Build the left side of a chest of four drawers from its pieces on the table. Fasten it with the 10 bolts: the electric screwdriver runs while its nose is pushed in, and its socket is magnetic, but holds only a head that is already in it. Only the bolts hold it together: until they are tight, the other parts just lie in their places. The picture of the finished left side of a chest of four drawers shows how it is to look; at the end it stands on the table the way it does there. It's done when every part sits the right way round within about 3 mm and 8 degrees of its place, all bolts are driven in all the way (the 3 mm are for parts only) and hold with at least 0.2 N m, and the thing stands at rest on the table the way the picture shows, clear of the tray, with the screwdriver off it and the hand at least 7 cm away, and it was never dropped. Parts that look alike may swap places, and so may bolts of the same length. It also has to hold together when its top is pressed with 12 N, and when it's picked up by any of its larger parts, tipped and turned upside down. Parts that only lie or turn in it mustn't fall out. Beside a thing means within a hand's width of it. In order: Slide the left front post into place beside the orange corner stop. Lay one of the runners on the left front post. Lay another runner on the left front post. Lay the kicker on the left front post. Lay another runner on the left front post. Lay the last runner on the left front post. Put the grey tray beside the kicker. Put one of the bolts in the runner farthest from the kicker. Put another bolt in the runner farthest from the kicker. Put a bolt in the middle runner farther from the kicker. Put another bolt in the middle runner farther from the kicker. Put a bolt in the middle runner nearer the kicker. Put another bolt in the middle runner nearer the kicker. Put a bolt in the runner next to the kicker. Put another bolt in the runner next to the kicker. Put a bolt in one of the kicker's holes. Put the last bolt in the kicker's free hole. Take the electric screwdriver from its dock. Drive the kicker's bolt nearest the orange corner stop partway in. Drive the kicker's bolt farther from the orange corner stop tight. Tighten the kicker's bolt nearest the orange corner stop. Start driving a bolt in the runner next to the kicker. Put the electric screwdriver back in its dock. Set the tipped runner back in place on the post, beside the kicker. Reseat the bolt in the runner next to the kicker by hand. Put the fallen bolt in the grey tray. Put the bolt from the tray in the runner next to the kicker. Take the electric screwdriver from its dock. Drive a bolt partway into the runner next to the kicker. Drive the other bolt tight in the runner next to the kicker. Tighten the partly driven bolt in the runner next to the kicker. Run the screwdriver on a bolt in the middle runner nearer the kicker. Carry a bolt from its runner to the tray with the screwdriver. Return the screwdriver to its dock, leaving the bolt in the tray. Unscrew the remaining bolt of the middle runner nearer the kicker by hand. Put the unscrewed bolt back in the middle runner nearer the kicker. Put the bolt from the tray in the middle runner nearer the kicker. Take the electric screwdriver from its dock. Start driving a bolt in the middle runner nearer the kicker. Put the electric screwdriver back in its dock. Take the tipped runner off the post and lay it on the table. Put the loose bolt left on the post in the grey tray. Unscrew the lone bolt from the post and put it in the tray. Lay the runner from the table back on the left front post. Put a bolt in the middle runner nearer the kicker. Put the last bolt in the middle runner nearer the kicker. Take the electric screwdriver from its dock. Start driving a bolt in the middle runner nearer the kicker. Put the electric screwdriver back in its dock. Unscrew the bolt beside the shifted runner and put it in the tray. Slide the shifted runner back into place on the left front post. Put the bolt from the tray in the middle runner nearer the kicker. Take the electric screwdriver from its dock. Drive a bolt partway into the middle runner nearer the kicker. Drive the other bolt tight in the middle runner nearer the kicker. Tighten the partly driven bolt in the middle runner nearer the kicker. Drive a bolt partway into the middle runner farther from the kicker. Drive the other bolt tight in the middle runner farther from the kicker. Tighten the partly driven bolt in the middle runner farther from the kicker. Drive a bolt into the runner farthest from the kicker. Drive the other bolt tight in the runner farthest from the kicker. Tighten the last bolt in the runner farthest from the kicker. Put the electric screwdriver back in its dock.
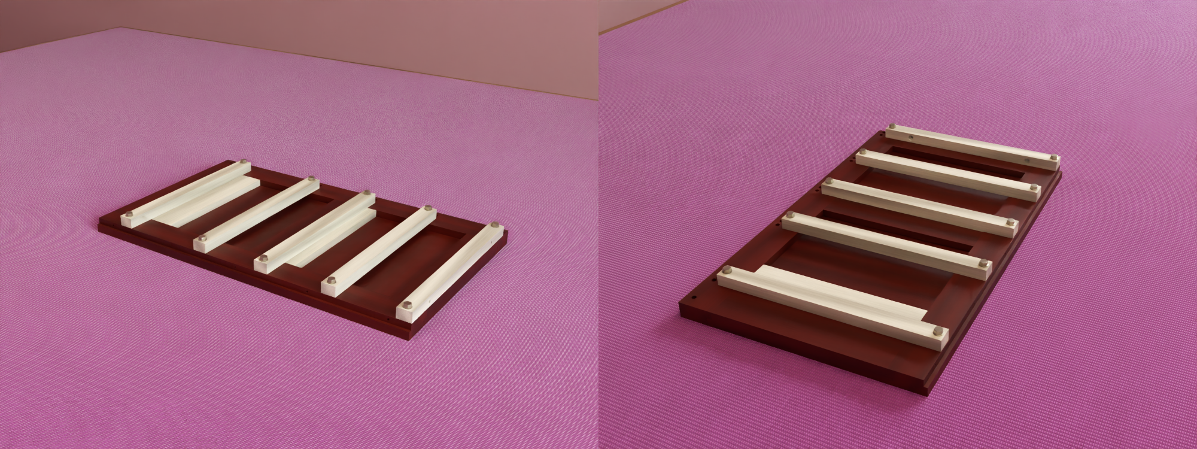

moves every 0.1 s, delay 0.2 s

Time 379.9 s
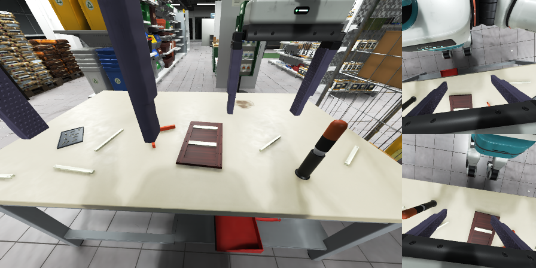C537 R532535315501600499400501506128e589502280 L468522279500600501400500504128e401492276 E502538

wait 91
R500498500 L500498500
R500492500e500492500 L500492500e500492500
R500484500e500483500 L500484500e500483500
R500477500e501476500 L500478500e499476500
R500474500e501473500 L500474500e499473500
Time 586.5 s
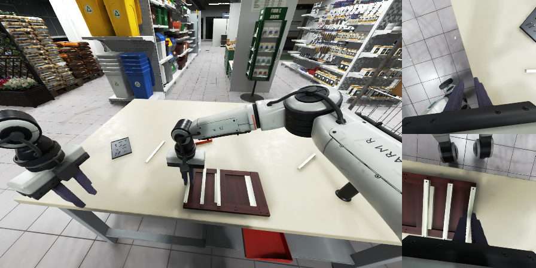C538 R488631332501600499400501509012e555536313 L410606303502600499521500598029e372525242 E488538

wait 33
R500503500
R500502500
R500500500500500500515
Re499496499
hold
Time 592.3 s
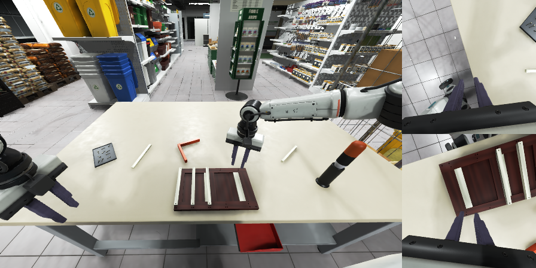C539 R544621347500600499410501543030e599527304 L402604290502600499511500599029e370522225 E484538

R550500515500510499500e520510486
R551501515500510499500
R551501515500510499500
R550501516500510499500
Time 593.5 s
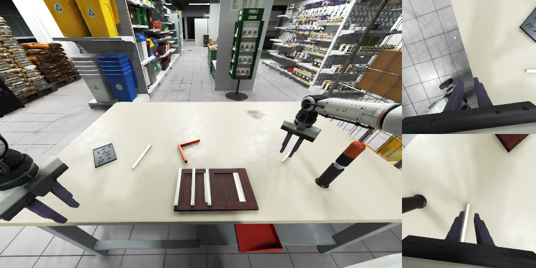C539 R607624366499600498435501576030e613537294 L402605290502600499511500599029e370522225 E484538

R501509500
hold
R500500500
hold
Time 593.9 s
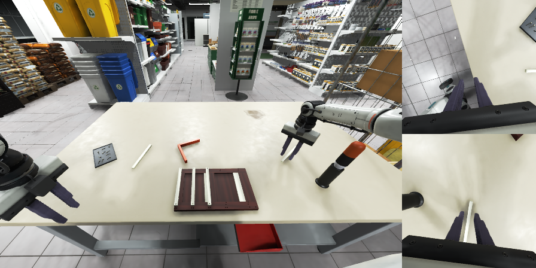C539 R609630366500600498436502577030e612540295 L402605290502600499511500599029e370522225 E484538

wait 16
R500502500
R500505500501500501500
R500507500
R500507499
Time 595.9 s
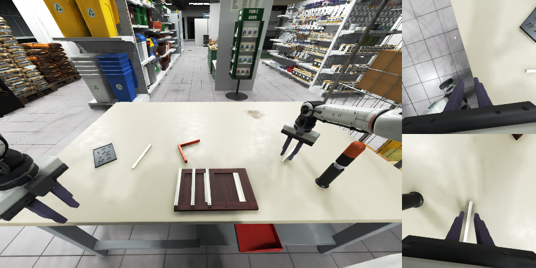C539 R609630366500600498436502577030e612540295 L402605290502600499511500599029e370522225 E484538

R499505500
hold
R500501500
R500500500500500500470e500496500
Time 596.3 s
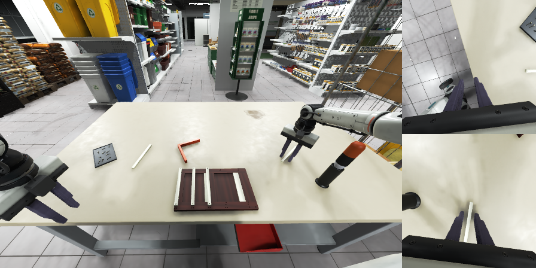C539 R609633366499600499436500577030e612541295 L402605290502600499511500599029e370522225 E484538

hold
hold
hold
hold
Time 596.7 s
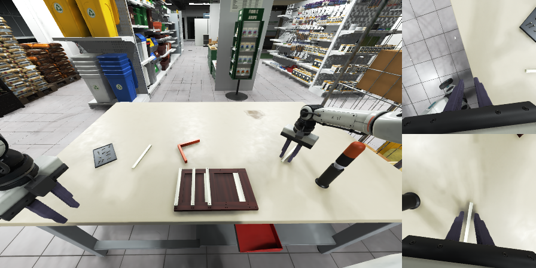C539 R609633366499600499436500577030e612540295 L402605290502600499511500599029e370522225 E484538

hold
hold
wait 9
R500495500
R500486499
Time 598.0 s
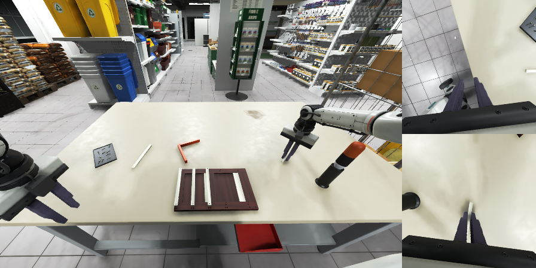C539 R609633366499600499436500577009e612540295 L402605290502600499511500599029e370522225 E484538

R495478496
R488475492
R477480487500500500500
R467488481
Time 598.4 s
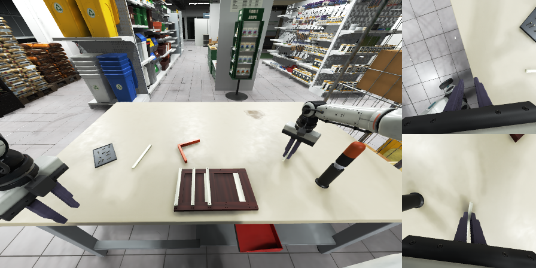C539 R608628365499600499436500577009e614538293 L402605289502600499511500599029e370522225 E484538

R460493478
R457495477
R456496476
R457496475e500494499
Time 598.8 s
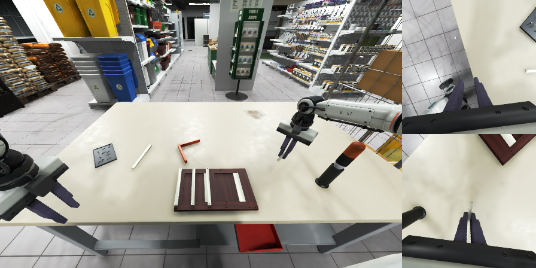C539 R595621358500600500436500577009e618535288 L402605290502600499511501599029e370522225 E484538

R458495475
R457495476
R457496476
R458498475
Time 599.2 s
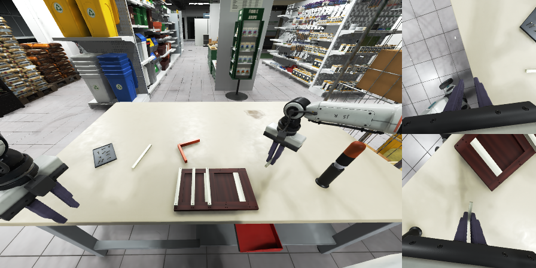C539 R576619347500600500436500577009e618533288 L402605289502600499511501599029e370522225 E484538

R460497476
R462496478e488493512
R470497483
R479499488
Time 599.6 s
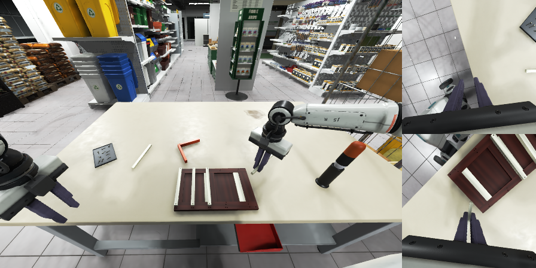C539 R558617337500600500436500577009e615531291 L402604290502600499511501599029e370522225 E484538

R489500493
R496499498
hold
hold
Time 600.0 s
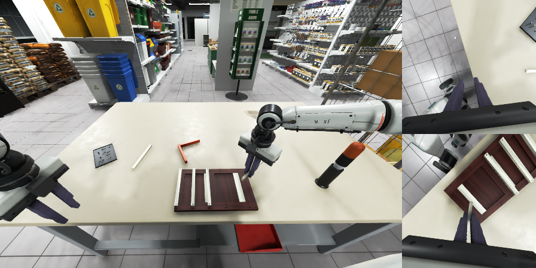C539 R549617331500600500436500577009e611530295 L402605290502600499511500599029e370523225 E484538

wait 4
B500500497
R504500498500501500500 L503500504500501500500 B500500487
R512500495500503500500 L509500510500503500500 B500500472
R521501493500505500500 L515500517500505500500 B500500458
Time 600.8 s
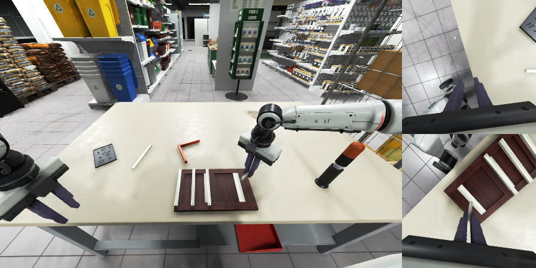C539 R549617331499600500437500577009e611530295 L402605290502600499511500599029e370523225 E484538

R525501491500506501500 L517500520500506501500 B500500446
R523500490500505500500 L517500518500505500500 B500500437
R520500491500505499500 L515500515500504500500 B500500431
R515500493500504499500 L511499512501504500500 B500500428
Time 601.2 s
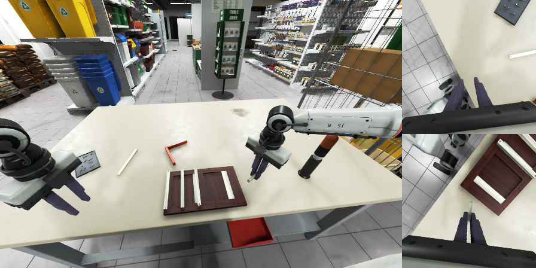C539 R565617332499600500443499582009e626532291 L415605301501600499519501598029e381521239 E484538

R509500495 L507500507 B500500428
R504500497499501500500 L503500503 B500500432
R498500501499500500500 L498500499 B500500438
R493500504500498500500 L494500494500498500500 B500500447
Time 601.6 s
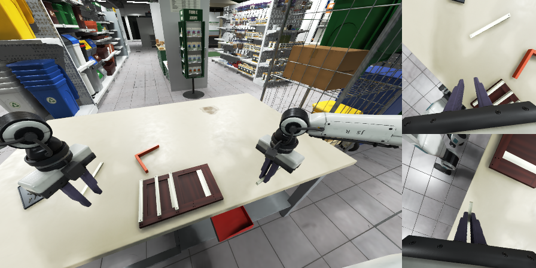C538 R566614324499600500450499586009e624531279 L415602307501600499527501596029e376517247 E484538

R487500506500497499500 L490500490500497500500 B500500458
R482499508500496499500 L486500486501496500500 B500500472
R478499509500495500500 L483500482501495500500 B500500487
R475499510500494500500e481492519 L482500480500494500500
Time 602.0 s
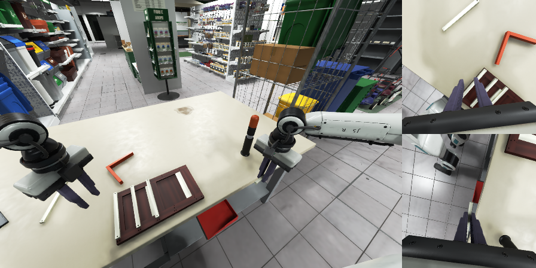C538 R562618325499600499446500584009e622534283 L412606300501600499522501597029e376521239 E484538

R478500509501494500500 L485500483500495500500e493503479
R486500506 L490500488499497500500
R494500502500499501500 L496499495500498500500
L499501498
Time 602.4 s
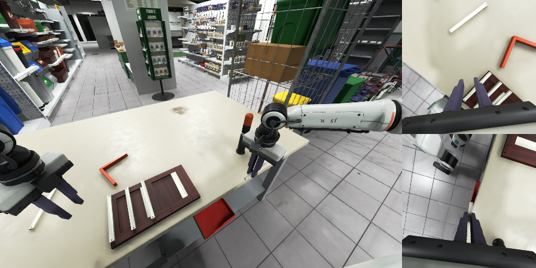C538 R552615333500600499438500578009e614528296 L405603294501600500513500599029e373521229 E484538

R499500500
hold
R499500501 L500500499
hold
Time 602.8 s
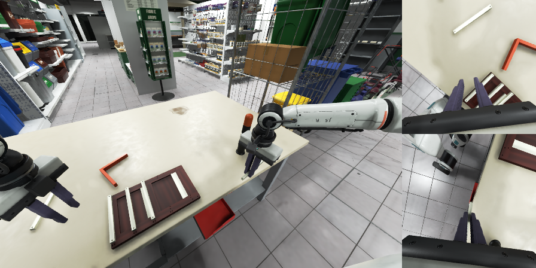C538 R551616334499600499437500578009e613528297 L404604293501600500511500599029e372522228 E484538

R500500500 L500500500
hold
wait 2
R499500500500501500500 L501500500500501500504
R496499499500504502500 L504499502500503499500
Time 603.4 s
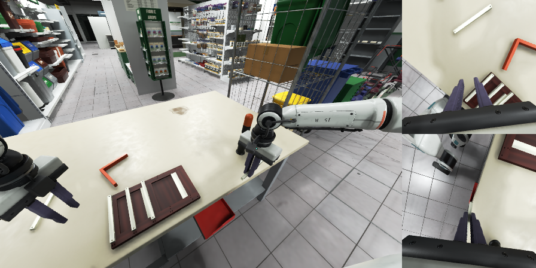C538 R550616334499600499437500578009e613528297 L404604292501600500511500599029e372522228 E484538

R491498499500508504500 L507498504500505498500
R487497499499512506500 L511497505500508497500
R484497499499516507500 L514496506500511497500
R483497499499517507500 L516495507500513496500
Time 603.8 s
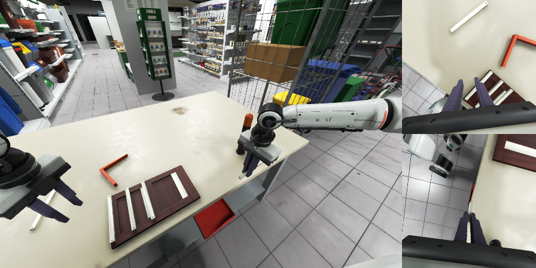C538 R548615334495600500444498583009e613529297 L406603294503600500517500599033e372522229 E484538

R482496498499517508500 L517495508500513496500
R481496498499517508500 L518495508500513496500
R482496499499517508500 L518495507500514495500
R482496499499517508500 L517494507500514495500
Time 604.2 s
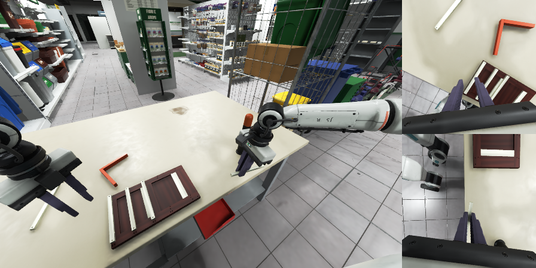C538 R540614333484599501468494594009e614529297 L413602297509600499536498593033e374521233 E484538

R482496499498517508500 L517494508501514495500
R482497498497517508500e500498500 L518494508501513496500
R482497498497517508500 L518495508501513496500
R482496499497517508500 L517495508502514495500
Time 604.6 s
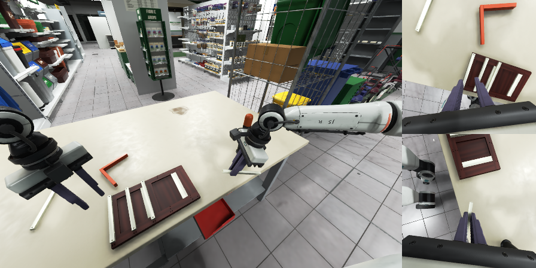C538 R532612332473596504494494600009e614530296 L421599301515599496554495584033e376521238 E484538

R483496499496517509500 L517496508502514495500
R483496499495516509500 L518495508502513495500
R482497499495516509500 L518494508502513495500
R481497499495516509500 L518494507502513495500
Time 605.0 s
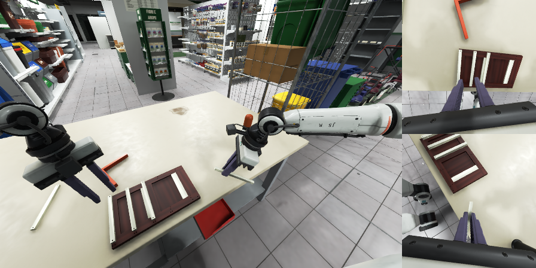C538 R524611331463593507520501598009e615531296 L429598305521598495570489571033e378522243 E484538

R482496499495515509500 L517495507502513495500
R483496499494515509500 L518495508502513495500
R483497498493515509500 L518495508503513495500
R482497498493515509500 L517495508503513495500
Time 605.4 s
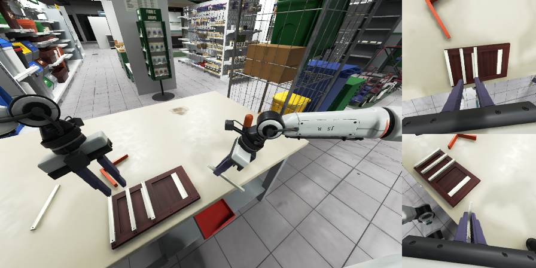C538 R516610331453588509542513590009e614532297 L436595308527596493581481555033e380522248 E484538

R482496498493515509500 L517494508503513494500
R483497499492515509500e497500502 L517494508504513494500e507501509
R483497499492514509500 L518494508504513495500
R483496499492514509500 L517494508504512495500
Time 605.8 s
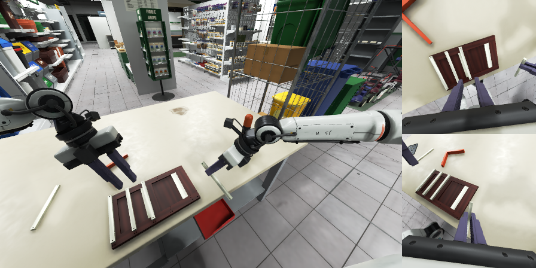C538 R508609330444582512558529576009e614534297 L444593312533594491589472537033e383524253 E484538

R483496499491514510500 L518494508504512494500
R482497499491513510500 L517495507504512494500
R482498499490513510500 L518495507504513495500
R483497499490513510500 L517495508505513495500
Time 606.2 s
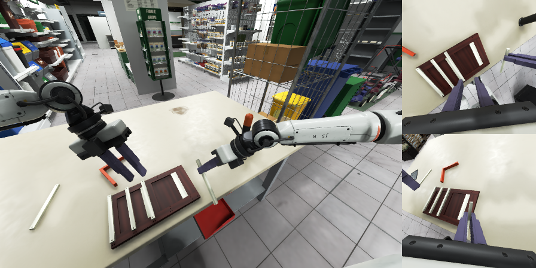C538 R501606330435575514567547557009e613534299 L452590316539592490591463517033e386524257 E484538

R483497499490512510500 L517494508505512494500
R483497498490512510500 L518495507505512494500
R483497498489512510500 L517496507505511495500
R483498498488511510500 L515500506504509496500
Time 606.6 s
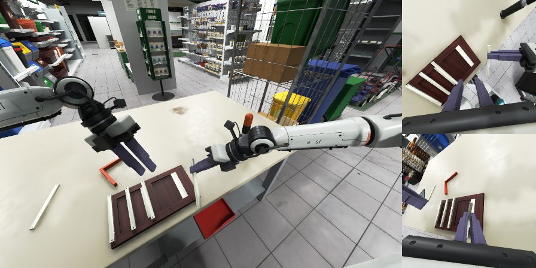C538 R493605329428567516568564536009e611537300 L460587319544589488589455497033e390526261 E484538

R483498499488511510500 L513504504503506497500
R483498499489511510500 L512508502502504497500
R483497499489511511500 L511511501501503498500
R484497499489510510500 L510513500501502499500
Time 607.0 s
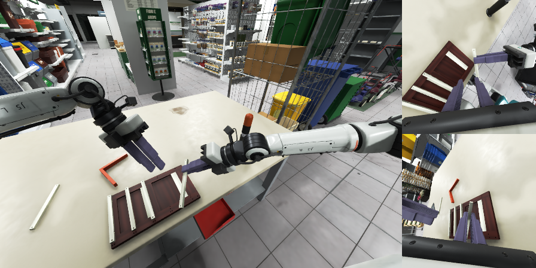C538 R485604329421559518561578512009e609541302 L467588321547587487586451483033e393529265 E484538

R487498499490509509500 L510513499
R490498499493507507500 L508511498
R494499500495504504500 L505509498500500500500
R498499500498502502500e499501501 L502505499
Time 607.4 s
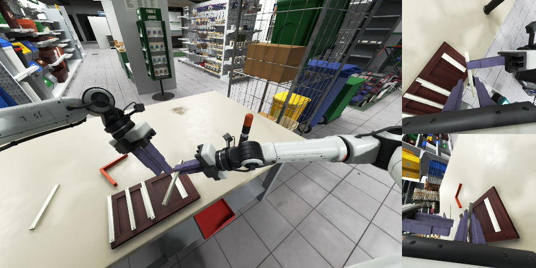C538 R479603328416551521550586491009e607551302 L471593321548587486584450481033e395532267 E484538

Le501498500
R500500500
hold
hold
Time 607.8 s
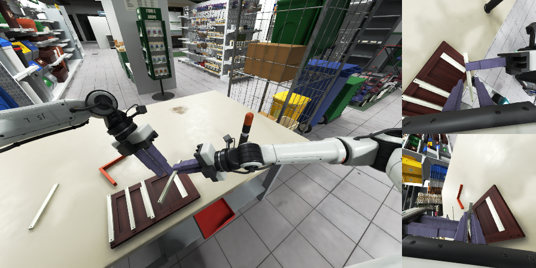C538 R475603327416549523547587487009e605553300 L470595319548587486584450480033e393533266 E484538

hold
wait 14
L501502500
L504507499
L507513499
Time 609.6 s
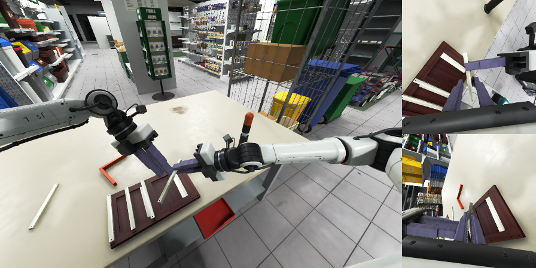C538 R475603327416549523547587488009e605553300 L470595319548587486584450480033e393532266 E484538

L508515499
L508513499501500501500
L504508499
hold
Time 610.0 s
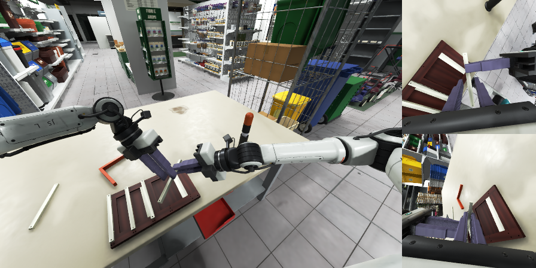C538 R475603327416549523547587488009e605553300 L472601319548587486584450480033e394534267 E484538

hold
L500499501500500500466
hold
hold
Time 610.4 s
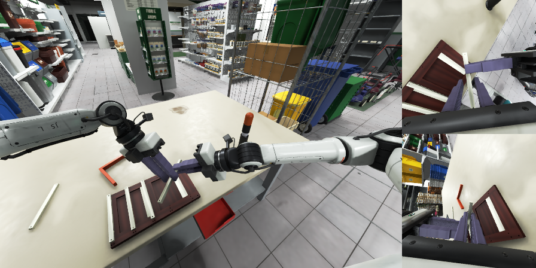C538 R475603327416549523547587488009e605553300 L473602319547587487585451480033e395535267 E484538

hold
hold
hold
R500500500500500500522
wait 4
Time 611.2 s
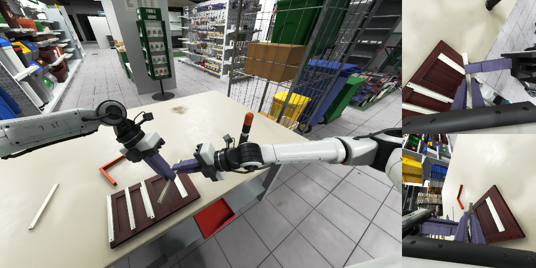C538 R475603327416549523547587488009e605553300 L473602319547587487585451480011e395535267 E484538

hold
hold
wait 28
R501499499 L500500500500499499500
R507496498 L500499500500498497500
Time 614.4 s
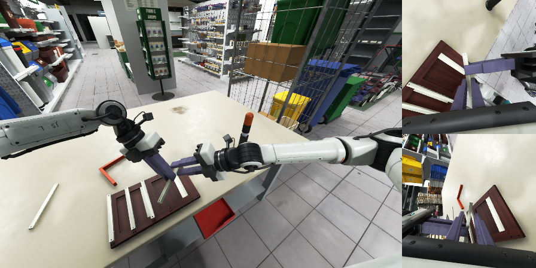C538 R475603327416549523547587488031e605553300 L473602319547587487585451480011e395535267 E484538

R513493496 L500497500500497494500
R519491492500499499500 L501495500501495489500
R522492486500497499500 L501494500502493486500
R516503475500494498500 L500493500502492485500
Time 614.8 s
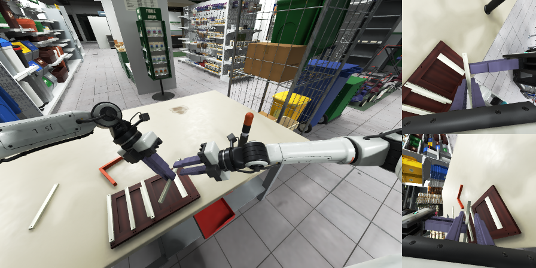C538 R479601325416549523547587488031e607552298 L473601319553584489582445483011e393536266 E484538

R508516465500491497500e507497494 L500492501501492484500
R504524460501490497500 L500491502501492483500
R503526460501489497500e500504500 L500491501501492484500
R502525459500489496500 L500491500500492484500
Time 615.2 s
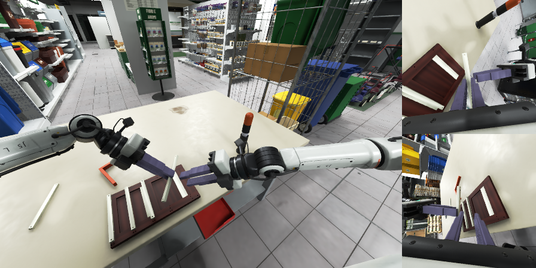C538 R485603314416552515551586493031e613548294 L473598319572569498569428491011e384543257 E484538

R499522460500490497500 L499491501500493483500
R490517468501492498500 L498491502501493483500
R480510477501495499500 L499491502501493483500
R471505483500498499500e474521516 L498491501500494483500
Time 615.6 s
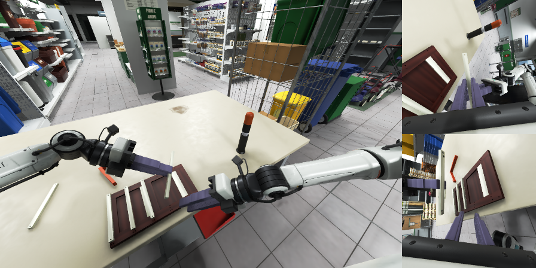C538 R486613296417555503555583502031e613551293 L472593319587549508550413497011e378551248 E484538

R466501487 L498490500500494483500
R463499490 L497490501500494483500
R464499490 L498491501500494483500
R465499491 L497491501500495484500
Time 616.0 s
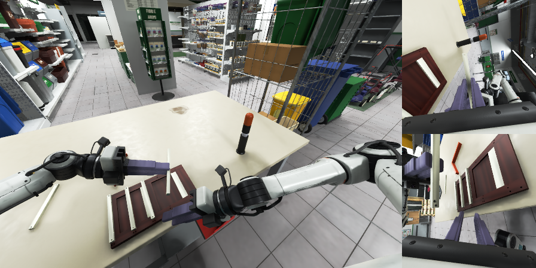C538 R475615291417556500556583504031e605560301 L473590321595526517527404501011e378560242 E484538

R468500492e467515510 L497492500500496485500
R476500494 L498494500500496489500
R485499496 L499496500500497493500
R494499497 L499498500
